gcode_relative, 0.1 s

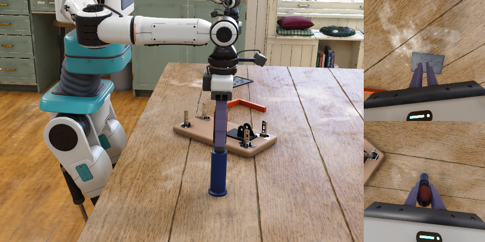R 475 -547 149, 0 0 -100, -1 -100 0, 33. L 489 414 92, 0 0 -100, 43 90 0, 13. Base. Camera 485 -1639 619, -9 93 -36, 100 10 1

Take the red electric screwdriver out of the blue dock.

T1 G91 G1 X-0.2 Y-1.1 Z14.1 A0.0 B0.0 C0.0 S0.0
T2 G91 G1 X4.0 Y-7.8 Z-10.9 A0.0 B-0.1 C-5.5 S8.6
